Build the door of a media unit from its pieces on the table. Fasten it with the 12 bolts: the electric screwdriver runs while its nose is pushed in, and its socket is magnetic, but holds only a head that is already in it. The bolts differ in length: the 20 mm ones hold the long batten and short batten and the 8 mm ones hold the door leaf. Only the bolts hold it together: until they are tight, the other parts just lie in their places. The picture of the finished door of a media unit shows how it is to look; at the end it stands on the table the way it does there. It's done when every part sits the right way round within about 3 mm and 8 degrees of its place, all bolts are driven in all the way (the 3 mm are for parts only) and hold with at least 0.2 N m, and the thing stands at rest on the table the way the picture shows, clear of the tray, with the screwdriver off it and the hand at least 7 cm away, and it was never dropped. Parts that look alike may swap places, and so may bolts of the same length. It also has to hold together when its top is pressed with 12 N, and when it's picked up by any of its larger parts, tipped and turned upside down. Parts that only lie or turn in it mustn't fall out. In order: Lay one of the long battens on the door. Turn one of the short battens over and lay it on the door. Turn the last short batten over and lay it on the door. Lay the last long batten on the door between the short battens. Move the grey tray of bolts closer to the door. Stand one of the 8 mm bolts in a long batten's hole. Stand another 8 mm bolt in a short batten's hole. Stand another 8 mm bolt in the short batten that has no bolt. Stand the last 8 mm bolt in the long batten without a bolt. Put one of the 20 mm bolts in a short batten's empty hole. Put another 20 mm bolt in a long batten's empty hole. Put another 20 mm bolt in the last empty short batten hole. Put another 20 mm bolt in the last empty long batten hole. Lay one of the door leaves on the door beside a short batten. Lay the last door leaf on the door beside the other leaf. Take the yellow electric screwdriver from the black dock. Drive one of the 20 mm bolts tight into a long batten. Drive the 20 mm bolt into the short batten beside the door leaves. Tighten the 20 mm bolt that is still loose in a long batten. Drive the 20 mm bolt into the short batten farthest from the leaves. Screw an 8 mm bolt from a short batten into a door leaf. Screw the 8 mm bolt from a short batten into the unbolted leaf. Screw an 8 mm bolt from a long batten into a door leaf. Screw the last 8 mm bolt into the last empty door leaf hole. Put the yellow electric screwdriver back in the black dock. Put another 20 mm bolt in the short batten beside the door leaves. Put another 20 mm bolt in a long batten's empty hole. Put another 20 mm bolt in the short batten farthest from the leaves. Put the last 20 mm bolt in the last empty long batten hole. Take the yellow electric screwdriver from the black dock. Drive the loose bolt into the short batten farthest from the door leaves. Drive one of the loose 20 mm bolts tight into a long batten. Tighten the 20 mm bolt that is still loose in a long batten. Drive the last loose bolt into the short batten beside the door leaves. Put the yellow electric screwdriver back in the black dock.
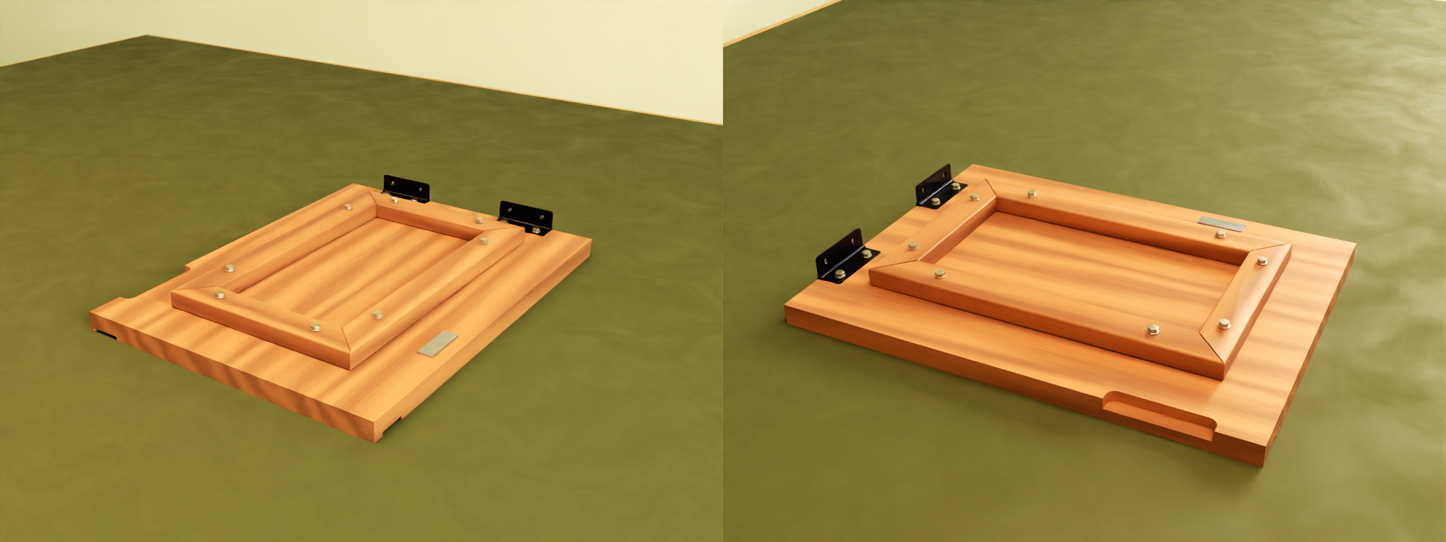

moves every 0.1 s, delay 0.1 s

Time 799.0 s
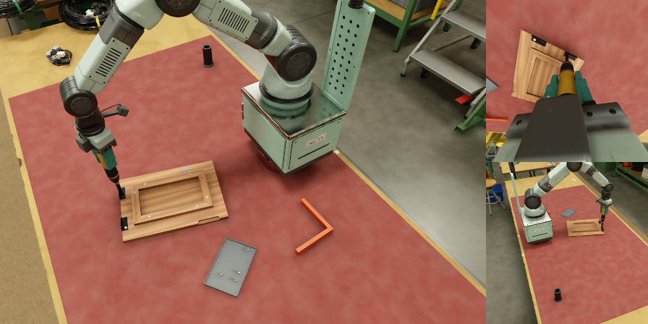C550 R402691411499600500421500561032e461583440

hold
R500500499
hold
R500499498
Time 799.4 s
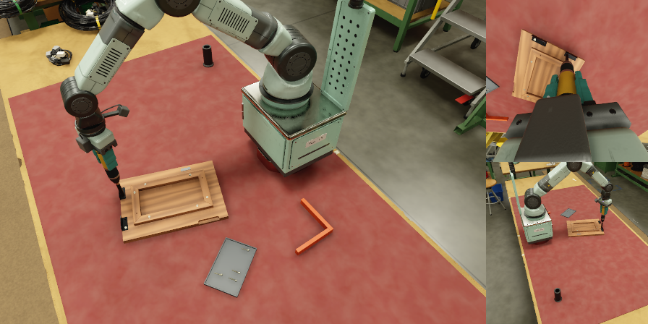C550 R402691411499600500421500561032e461583440

hold
R501499499
hold
hold
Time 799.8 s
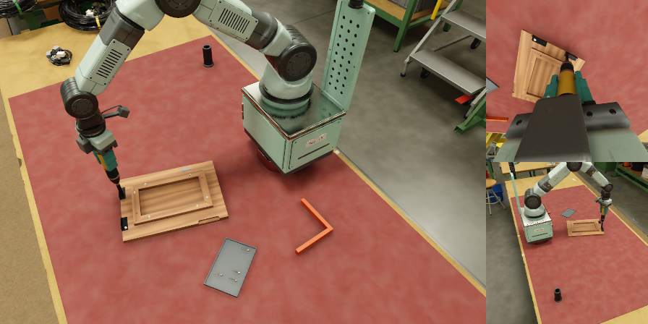C550 R402691410499600500421499561032e461583439

R500499499
hold
hold
hold
